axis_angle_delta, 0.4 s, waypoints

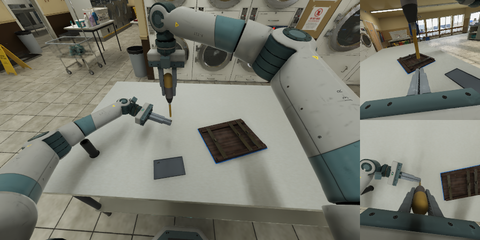R 632 80 303, 0 0 -100, 0 -100 0, 35. L 636 91 111, -17 -95 -25, -98 18 0, 2. Base. Camera 139 6 617, 72 4 -70, 5 -100 0

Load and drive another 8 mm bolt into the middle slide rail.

right position: 0.0 0.0 -0.5; gripper: 2.5
left position: 0.0 0.0 0.0; rotation: -0.81 0.48 0.33 0.1; gripper: 0.0
base: 0.0 0.0 0.0
